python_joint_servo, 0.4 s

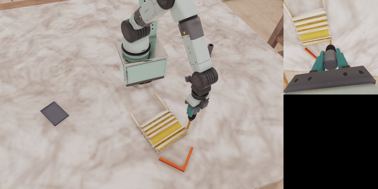R joints -19 35 -4 104 4 41 -3, 461 107 214, 0 0 -100, -28 96 0, 36. Camera 901 -280 1010, -59 19 -78, 30 95 0
arm.servo_j([-0.339, 0.610, -0.069, 1.821, 0.065, 0.707, -0.053])
arm.gripper.move(0.036)

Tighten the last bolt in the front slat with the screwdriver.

arm.servo_j([-0.341, 0.615, -0.067, 1.851, 0.067, 0.672, -0.052])
arm.gripper.move(0.000)
